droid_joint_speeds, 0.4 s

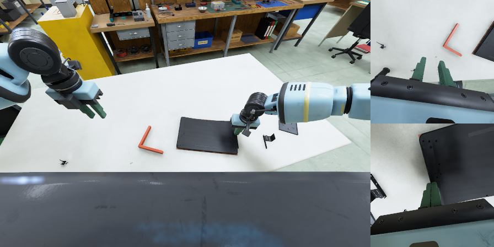R joints 113 43 -127 99 -94 56 -117, 470 -267 810, 0 0 -100, 11 99 0, 0. L joints 103 64 -75 118 91 -99 54, 420 308 1024, 0 -1 -100, -1 -100 1, 30. Torso joints 459. Base. Head 0 56. Camera 152 0 1363, 56 0 -83, 0 -100 0

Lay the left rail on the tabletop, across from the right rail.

[-0.12, 0.08, 0.14, 0.06, -0.13, 0.08, 0.07, 0.97, 0.00, 0.00, 0.00, 0.00, 0.00, 0.00, 0.00, 0.72, 0.000, 0.000, 0.000, 0.000, 0.00, 0.00]
